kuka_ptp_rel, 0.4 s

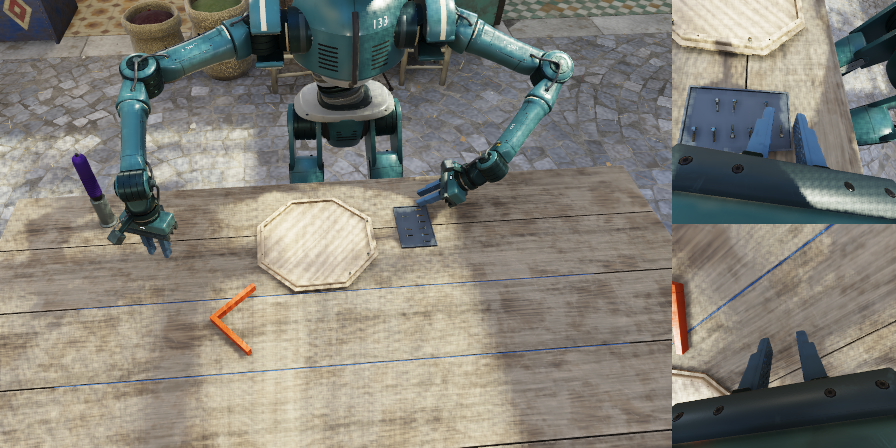R joints 82 65 -97 71 -88 76 26, 487 -492 112, 0 0 -100, -35 -94 0, 30. L joints 58 66 -91 108 -59 53 -83, 326 171 67, -22 -71 -67, -97 22 9, 24. Torso joints 398. Base. Camera 1289 -154 1064, -66 6 -75, 9 100 0

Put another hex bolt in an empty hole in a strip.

R: PTP_REL {A1 0.04, A2 0.08, A3 0.00, A4 0.17, A5 -0.05, A6 0.01, A7 0.09}
L: PTP_REL {A1 -2.76, A2 -0.83, A3 -0.14, A4 -2.88, A5 2.09, A6 -0.46, A7 -3.59}
